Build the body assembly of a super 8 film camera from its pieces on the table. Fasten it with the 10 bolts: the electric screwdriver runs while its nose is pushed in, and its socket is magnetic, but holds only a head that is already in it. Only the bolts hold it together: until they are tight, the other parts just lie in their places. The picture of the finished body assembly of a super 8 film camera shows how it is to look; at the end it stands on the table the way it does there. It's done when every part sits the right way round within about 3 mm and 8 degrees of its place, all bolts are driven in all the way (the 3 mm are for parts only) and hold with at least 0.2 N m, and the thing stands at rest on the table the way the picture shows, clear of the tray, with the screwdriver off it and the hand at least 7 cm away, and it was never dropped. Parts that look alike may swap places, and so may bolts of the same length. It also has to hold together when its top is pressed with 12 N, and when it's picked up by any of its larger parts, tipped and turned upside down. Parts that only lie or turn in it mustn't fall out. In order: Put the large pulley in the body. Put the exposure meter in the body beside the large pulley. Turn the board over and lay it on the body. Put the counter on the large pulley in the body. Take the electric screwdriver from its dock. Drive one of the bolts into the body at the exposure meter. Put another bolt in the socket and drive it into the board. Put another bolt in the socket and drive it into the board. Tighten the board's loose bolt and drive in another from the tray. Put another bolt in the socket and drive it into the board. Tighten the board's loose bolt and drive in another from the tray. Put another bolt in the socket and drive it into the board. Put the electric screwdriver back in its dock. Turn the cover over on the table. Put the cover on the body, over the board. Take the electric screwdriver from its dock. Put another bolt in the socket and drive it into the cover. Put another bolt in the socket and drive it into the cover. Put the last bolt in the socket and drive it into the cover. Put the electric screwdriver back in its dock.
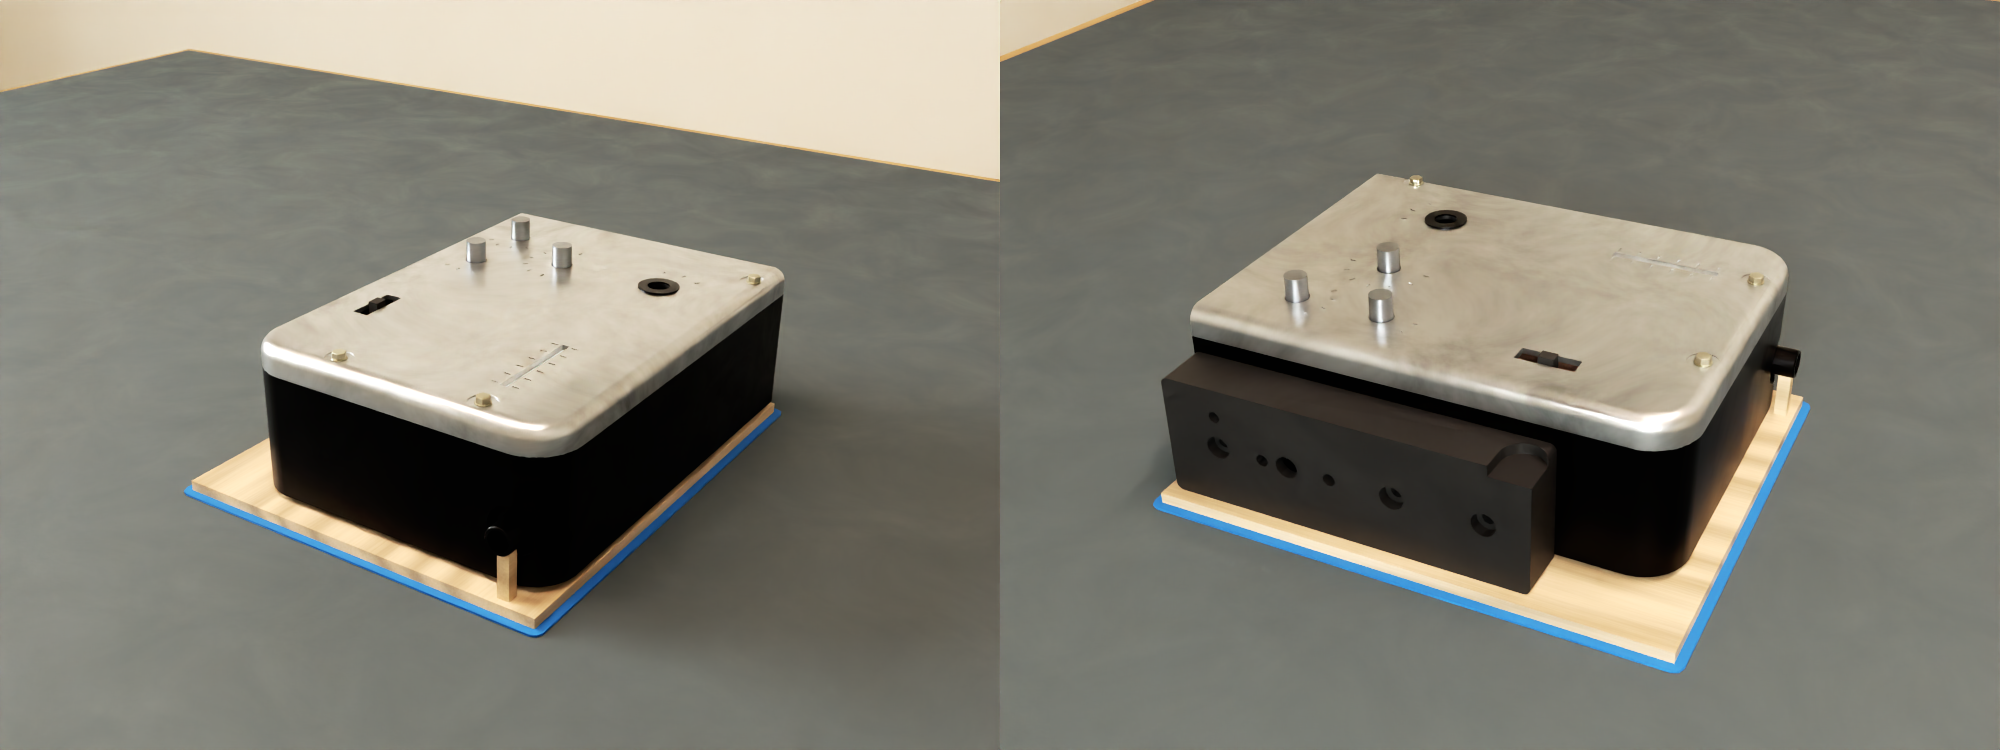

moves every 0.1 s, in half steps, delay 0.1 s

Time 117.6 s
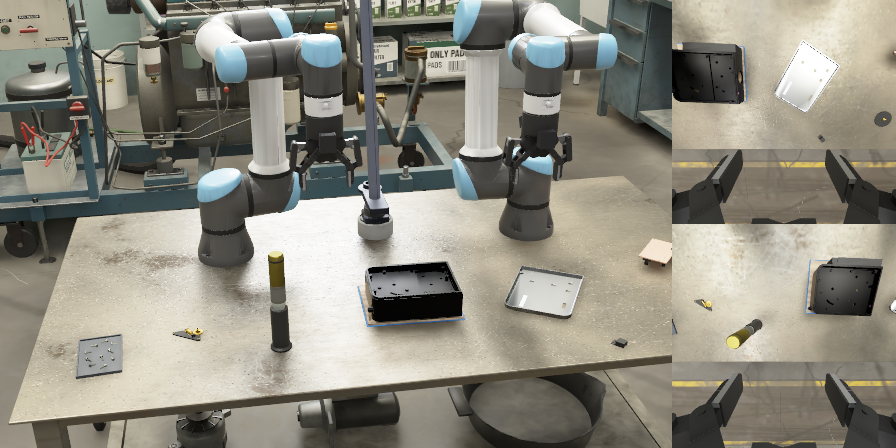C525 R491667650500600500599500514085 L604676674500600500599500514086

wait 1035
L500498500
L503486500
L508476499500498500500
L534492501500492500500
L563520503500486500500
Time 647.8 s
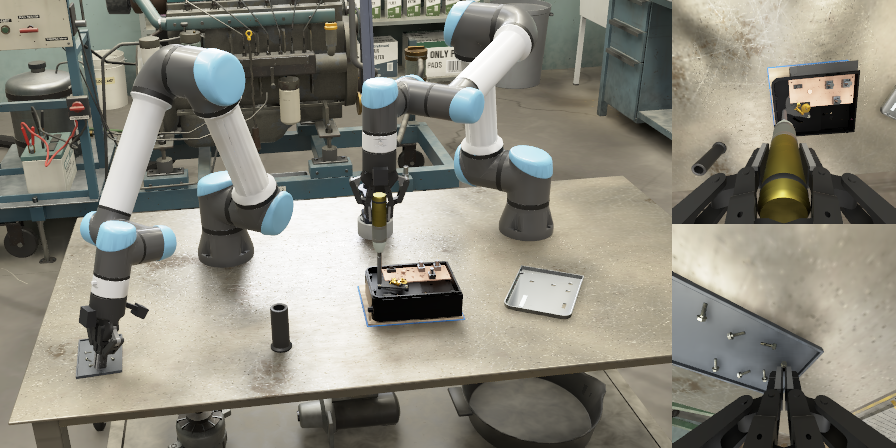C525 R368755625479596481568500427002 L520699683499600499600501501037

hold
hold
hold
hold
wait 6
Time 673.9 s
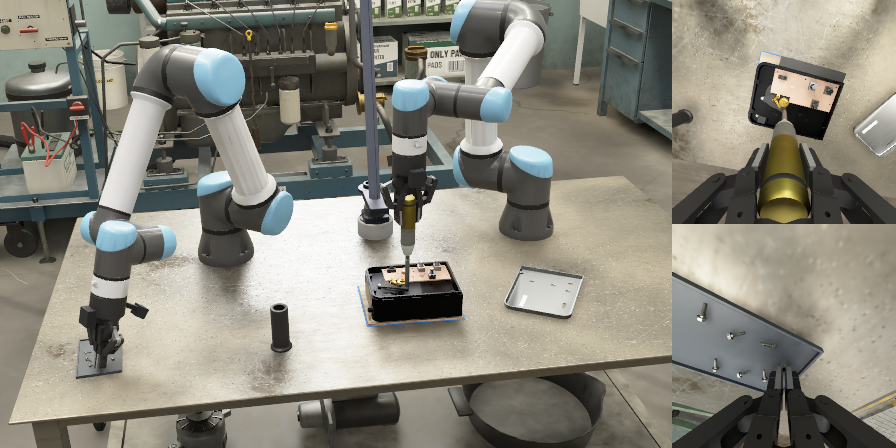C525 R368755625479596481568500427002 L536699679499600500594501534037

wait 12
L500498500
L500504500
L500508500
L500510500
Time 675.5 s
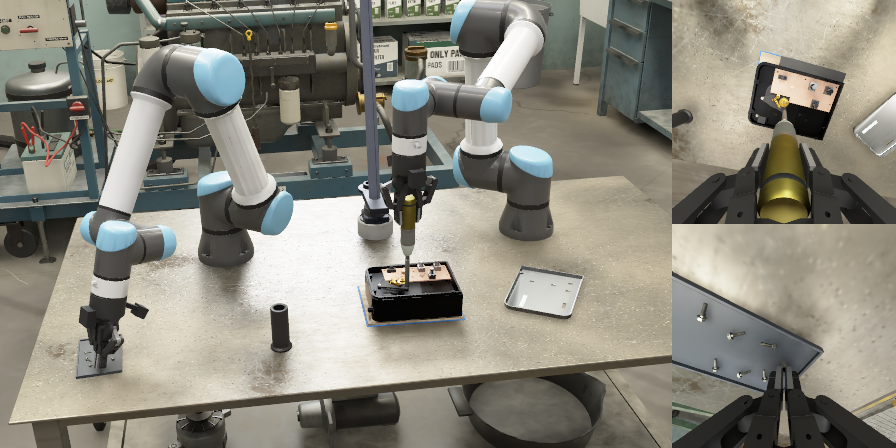C525 R368755625479596481568500427002 L536699679499600500594501534037

L500510500
hold
L502506501
hold
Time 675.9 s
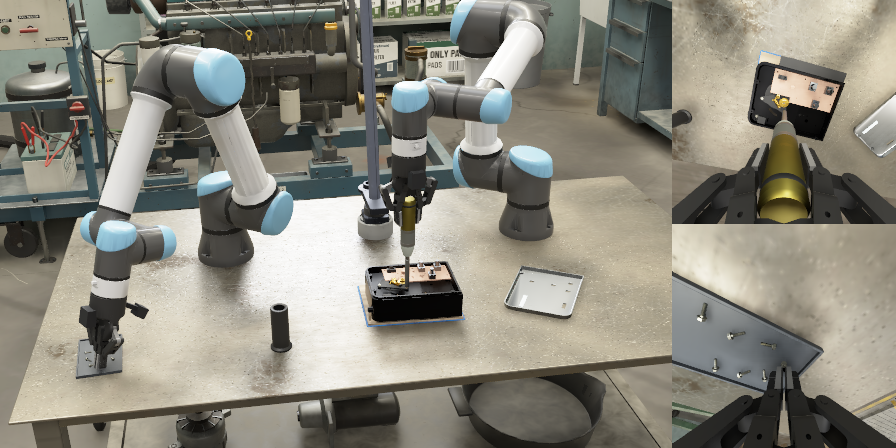C525 R368755625479596481568500427002 L536700679499600500594501534037

hold
L500508500500500500500
hold
hold
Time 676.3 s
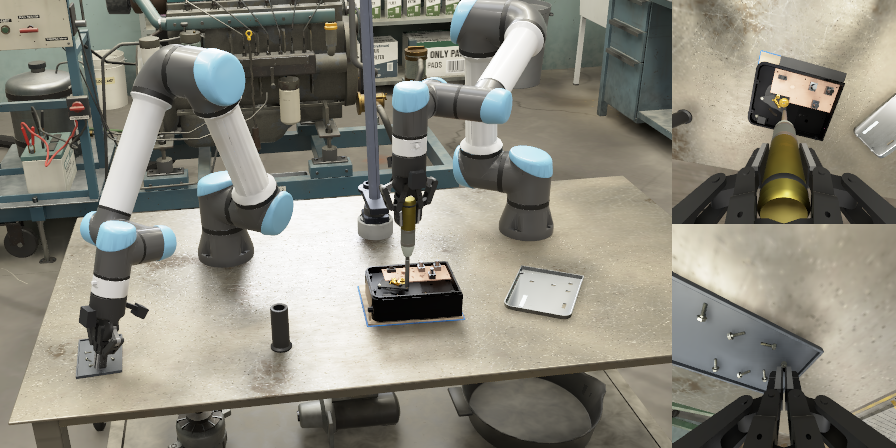C525 R368755625479596481568500427002 L536700679499600500594501534037

hold
hold
hold
hold
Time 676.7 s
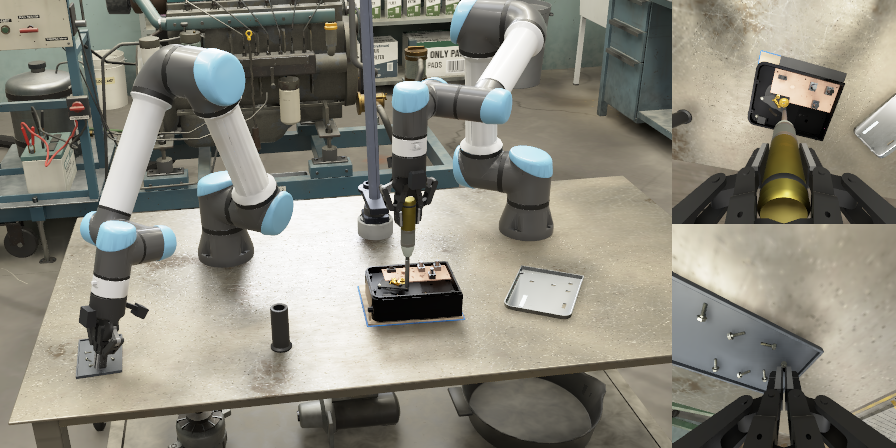C525 R368755625479596481568500427002 L536700679499600500594501534037

L500508500
hold
hold
hold
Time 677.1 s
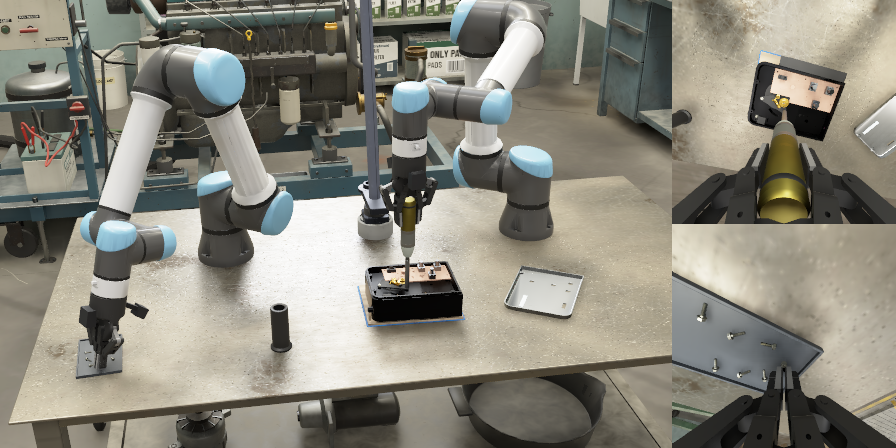C525 R368755625479596481568500427002 L536700679499600500594501534037

hold
hold
hold
hold
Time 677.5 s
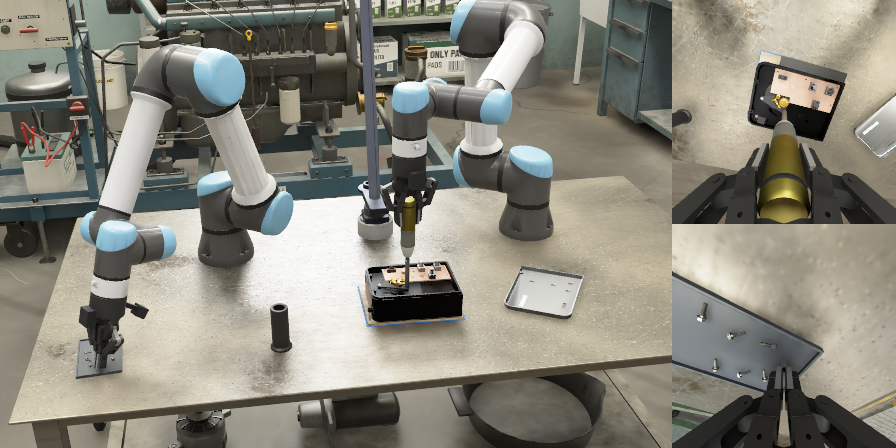C525 R368755625479596481568500427002 L536700679499600500594501535037

L500508500
hold
hold
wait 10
L500502500
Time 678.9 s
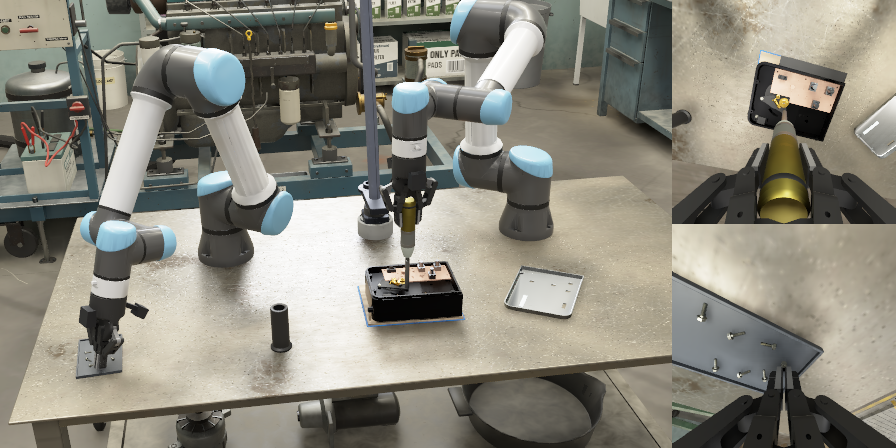C525 R368755625479596481568500427002 L536700679499600500594501534037

L500494500
L498480499
L500462500
L500448500
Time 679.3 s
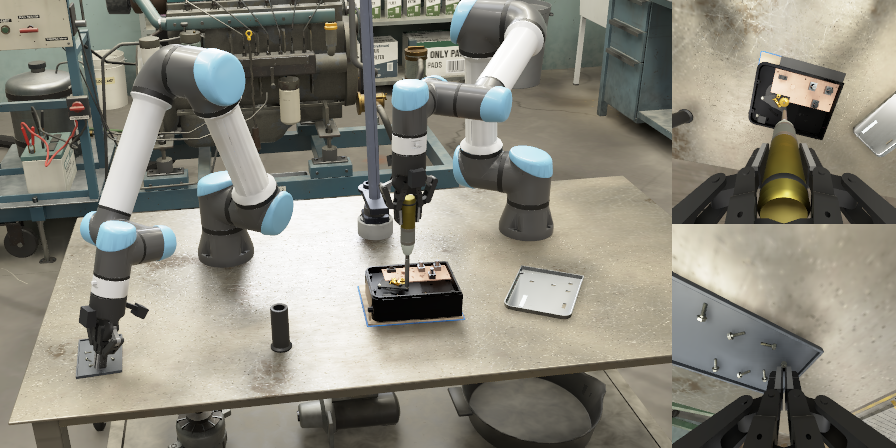C525 R368755625479596481568500427002 L536696679499600500594501534037

L502456501
L502470501
hold
L500496500
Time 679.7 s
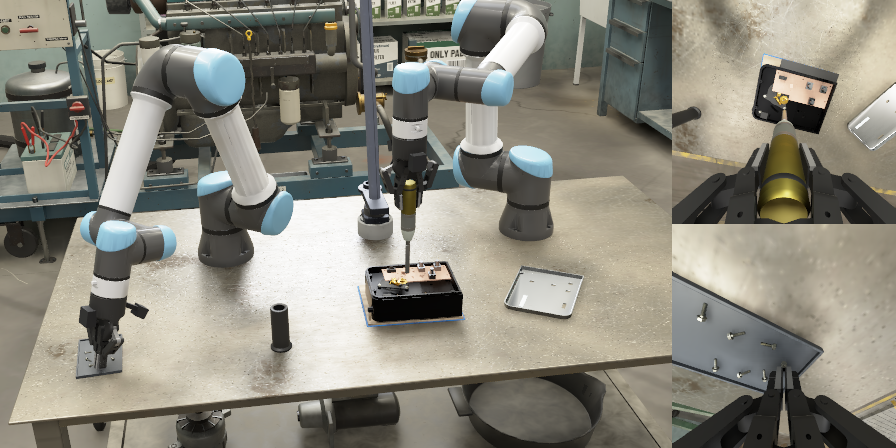C525 R368755625479596481568500427002 L536690679499600499594501534037

hold
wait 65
R500494500
R498480499
R514470508504502495500 L497488500
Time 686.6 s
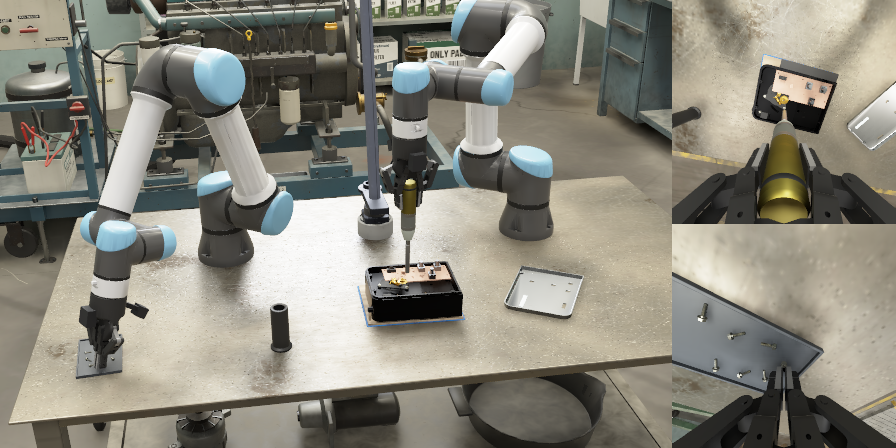C525 R368754625479596481568500427002 L536690679499600500594501534037

R544474529511504483500 L493474500
R567484544517504475500 L472472504500506500500
R579492551522506471500 L441484508500514500500
R587494554524506468500 L416496511500518500500
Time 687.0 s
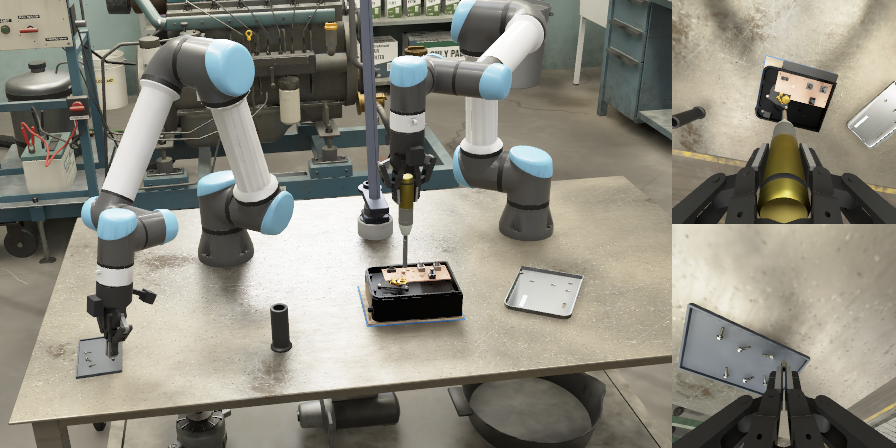C525 R378750632491599490566498425002 L532685680499600500595501531037

R588494556523506467500 L405500512500520500500
R588494556524506466500 L401502514500522500500
R587494554524506466500 L402504513499522502500
R587492554523506467500 L403506511499522502500
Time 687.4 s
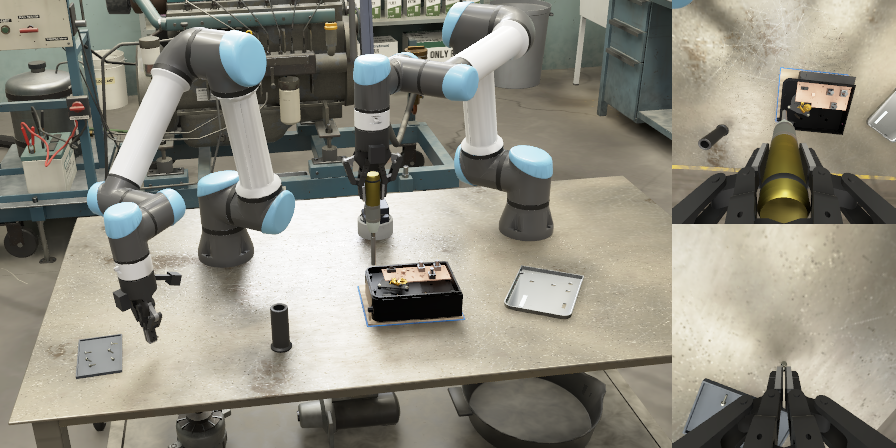C525 R398749644514599506561496421002 L511686683500600500599500516037

R587492554524506468500 L405506512499522502500
R591492555526506467500 L403504514499522502500
R593494554524506466500 L407502516500520503500
R593494554524506466500 L415504515502520501500
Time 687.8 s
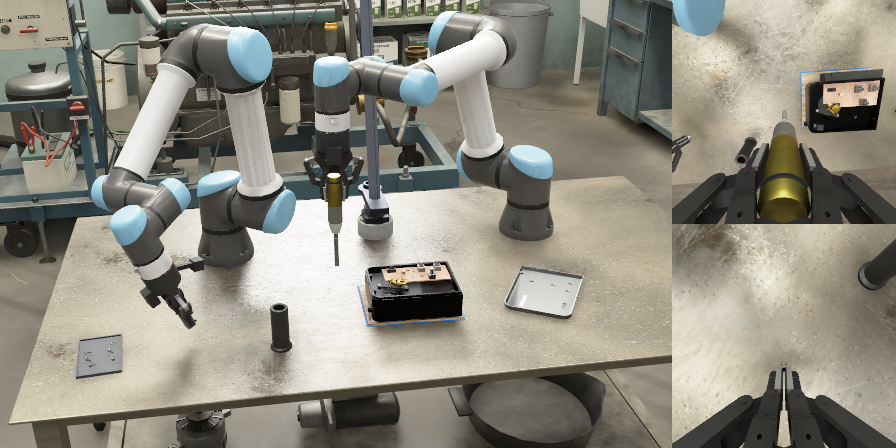C525 R417747655537591521557496418002 L490687686500600499600500499037

R588492556523506467500 L426506511500518500500
R587492554523506467500 L444510507499512502500
R589492551524506466500 L468516503499506502500
R591492550524506466500 L488516499
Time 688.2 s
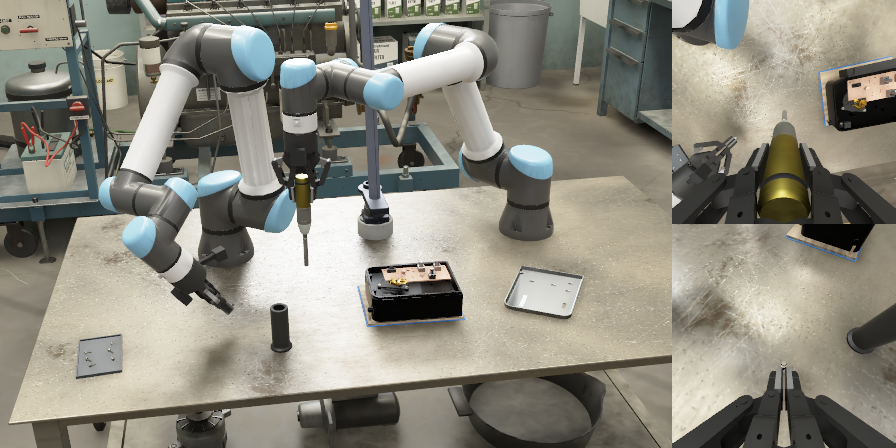C525 R437745667558575533552497415002 L475689688499600499599500488037

R588494550523506467500
R584494552520506470500
R584496552518506473500
R579496548514504478500
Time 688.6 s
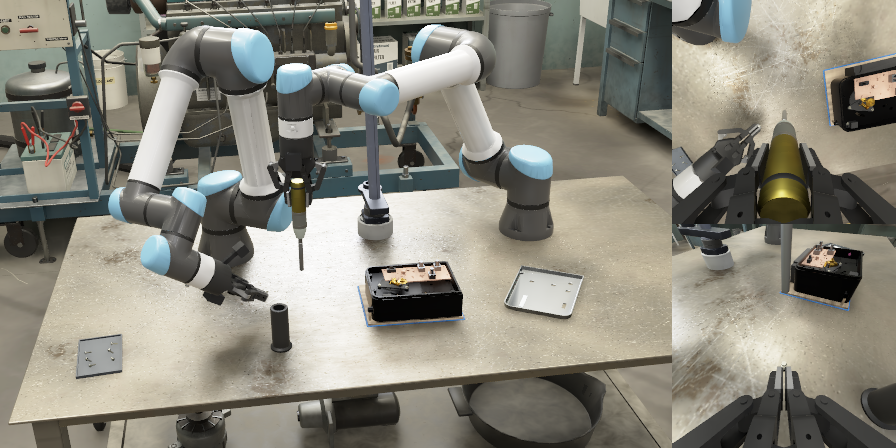C525 R456744678574554540548499412002 L474691688499600499599501488037

R569496541508502486500 L500498500
R552496530503502492500
R537496521
R521498511
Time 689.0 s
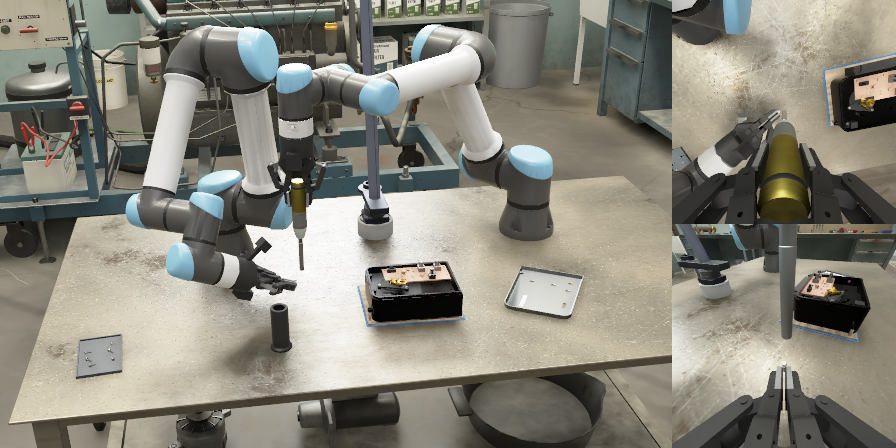C525 R469743686579545542547500412002 L474691688499600499599501488037

R509500505
R502500501
hold
hold
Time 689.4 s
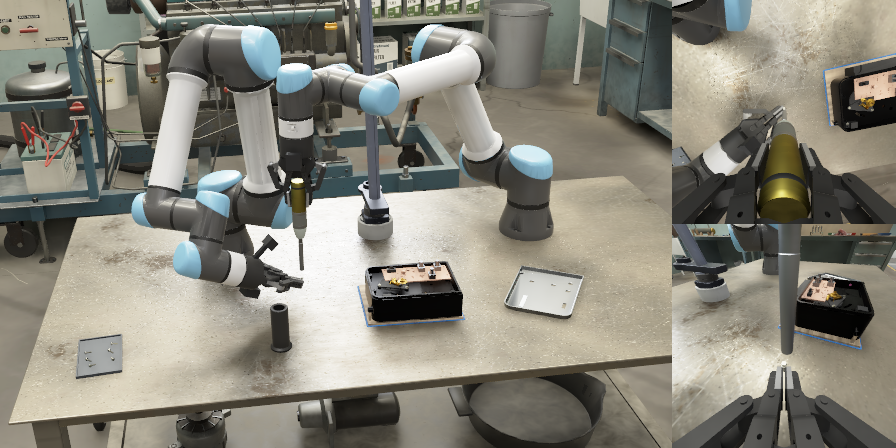C525 R471743687579545542547500412002 L475691688499600499599501488037

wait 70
L499504502500492500500
L498512503500486500500
L499518504500482500500
L499518504500482500500
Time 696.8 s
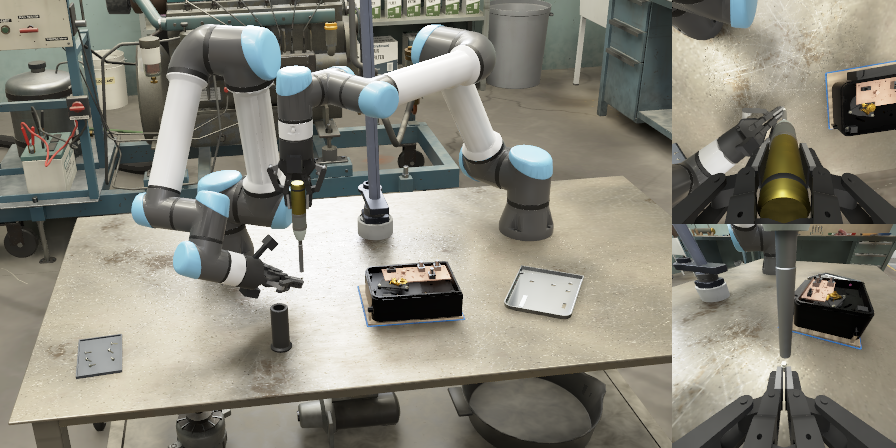C525 R471743687579545542547500412002 L474694689499600499600501497037

L499512502
R500498500 L498506499
hold
R500500500
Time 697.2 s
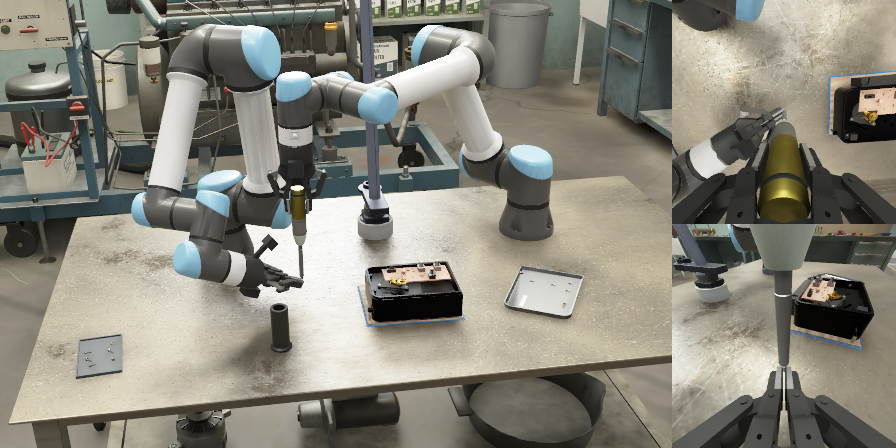C525 R471743687579545542547500412002 L474696689499600499600501501037

hold
L500498500500498500500
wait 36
L502500501
hold
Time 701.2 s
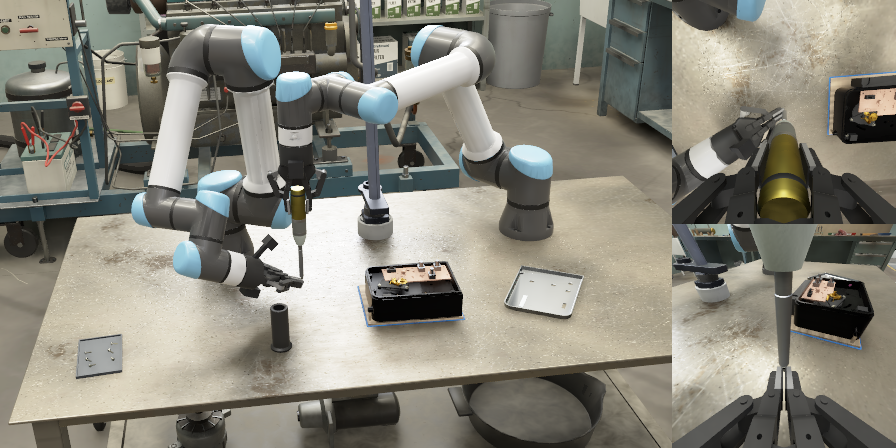C525 R471743687579545542547500412002 L474696689499600499600501502037

L502500501
L500500500
L501500498
L500500497
